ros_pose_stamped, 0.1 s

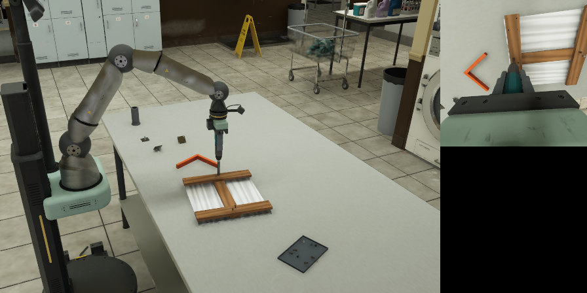R 560 -167 164, 1 0 -100, -17 -99 0, 27. Base. Camera -35 -1540 919, 36 82 -45, 92 -40 0
pose: {position: {x: 0.5596, y: -0.1671, z: 0.1637}, orientation: {x: 0.997, y: -0.083, z: 0.003, w: 0.001}}
gripper: {position: 0.0274}
base: {forward: 0.0000, left: 0.0000, turn_left: 0.000}

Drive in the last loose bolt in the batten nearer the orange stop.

pose: {position: {x: 0.5587, y: -0.1686, z: 0.1602}, orientation: {x: 0.997, y: -0.083, z: 0.004, w: -0.009}}
gripper: {position: 0.0011}
